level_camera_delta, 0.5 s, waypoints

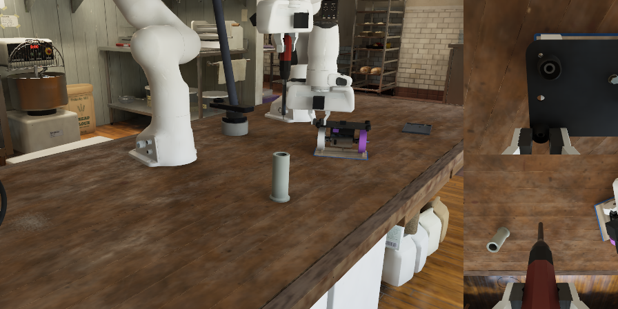R 136 59 1072, 0 100 0, 65 0 76, 27. L 264 286 1231, 0 100 0, 96 0 -28, 14. Camera 396, 0 30 95, 100 0 0

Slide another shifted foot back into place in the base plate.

R500500500500500500473 L501499500500500500514
